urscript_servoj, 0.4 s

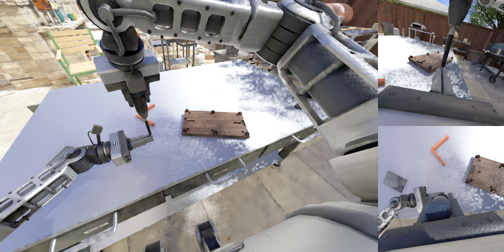R joints 105 15 -83 98 -93 93 -107, 443 18 267, 34 6 -94, 20 -98 0, 34. L joints 33 43 -55 98 -39 37 -92, 439 24 108, 17 -98 -6, -98 -17 0, 2. Torso joints 345. Base. Head -18 45. Camera 118 -25 461, 67 -21 -71, -30 -95 0
servoj([1.8300, 0.2547, -1.4485, 1.7181, -1.6311, 1.6165, -1.8744]) # right
rq_move(176) # right
servoj([0.5754, 0.7543, -0.9533, 1.7096, -0.6834, 0.6394, -1.6098]) # left
rq_move(250) # left
set_torso([0.345])
set_base([0.000, 0.000, 0.0000])
set_head([-0.3062, 0.7845])

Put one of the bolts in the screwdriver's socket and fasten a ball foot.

servoj([1.8195, 0.2641, -1.4561, 1.7381, -1.6415, 1.6082, -1.8642]) # right
rq_move(199) # right
servoj([0.5752, 0.7547, -0.9535, 1.7107, -0.6836, 0.6383, -1.6097]) # left
rq_move(244) # left
set_base([0.000, 0.000, -0.0003])
